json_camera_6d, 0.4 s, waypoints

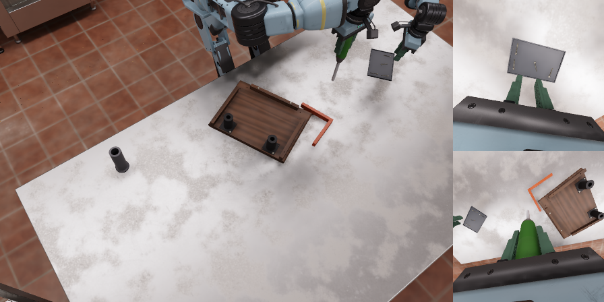R 362 -321 1192, -1 47 88, -82 50 -28, 33. L 659 -372 1481, -14 44 89, 28 -84 46, 26. Base. Camera 1961, 1 -48 -88
{"right": {"position": [0.362, -0.321, 1.192], "rotation": [0.575, 0.725, -0.379, -0.818, 0.502, -0.281], "gripper": 0.033}, "left": {"position": [0.659, -0.372, 1.481], "rotation": [-0.949, -0.315, 0.003, 0.281, -0.841, 0.462], "gripper": 0.026}, "base": [0.000, 0.000, 0.000]}

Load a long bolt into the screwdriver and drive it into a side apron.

{"right": {"position": [0.362, -0.322, 1.191], "rotation": [0.575, 0.724, -0.380, -0.818, 0.502, -0.281], "gripper": 0.000}, "left": {"position": [0.645, -0.370, 1.538], "rotation": [-0.991, 0.109, -0.072, -0.130, -0.871, 0.474], "gripper": 0.026}, "base": [0.000, 0.000, 0.000]}
